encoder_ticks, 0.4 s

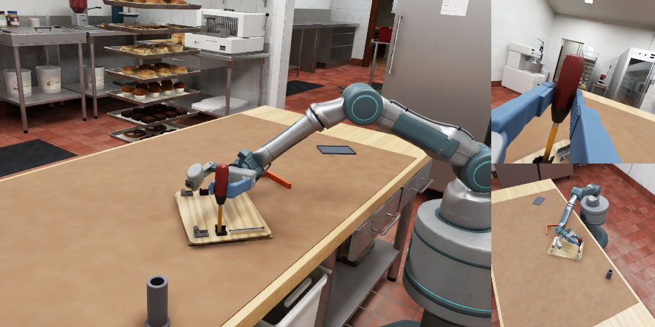R joints -34 61 71 108 81 46, 533 617 146, -27 95 12, 96 27 0, 30. Torso joints 6. Base. Camera -102 1409 609, 53 -77 -36, -81 -59 7
1662,2738,2852,3273,2969,2571,30,6,0,0,2048

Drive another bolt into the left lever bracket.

1662,2741,2853,3272,2968,2571,0,6,0,0,2048
